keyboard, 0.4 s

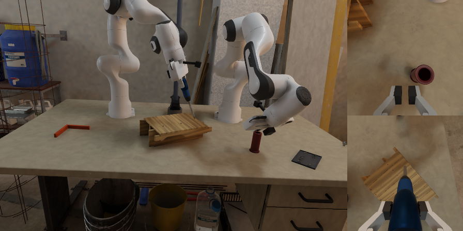R 55 210 1038, 36 93 -7, -25 3 -97, 37. L 396 381 944, -25 73 63, 94 1 35, 9. Camera 515, 2 33 94, 100 -5 0

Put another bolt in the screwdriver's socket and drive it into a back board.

R> a82 f4 w41 j2 x10 L> d43 f11 s2 k8 e28
